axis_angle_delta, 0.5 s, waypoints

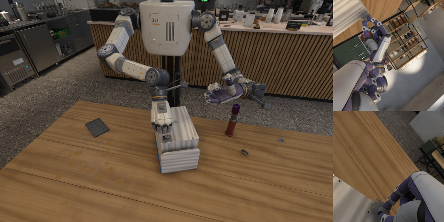R 646 124 229, 0 -1 -100, 93 38 0, 0, tips 16 38 123, 16 58 124, 6 45 66, -10 42 59, -21 40 53. L 559 282 423, 35 -58 74, -28 68 67, 33, tips 15 -14 109, 15 -80 110, 7 -44 74, -10 -40 66, -21 -39 59. Base. Camera 1102 227 712, -77 -17 -62, -21 98 0

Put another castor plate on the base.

right position: -0.1 0.0 -0.6; rotation: 0.35 -0.55 0.75 0.1; gripper: 0.0; thumb: 0.0 0.2 -0.1; index: 0.0 -0.3 -0.1; middle: 0.0 0.0 0.0; ring: 0.0 0.0 0.0; little: 0.0 0.0 0.0
left position: 0.0 0.0 0.0; gripper: 3.3; thumb: 0.0 0.0 0.0; index: 0.0 0.0 0.0; middle: 0.0 0.0 -0.1; ring: 0.0 0.0 -0.1; little: 0.0 0.0 0.0
base: 0.0 0.0 0.0
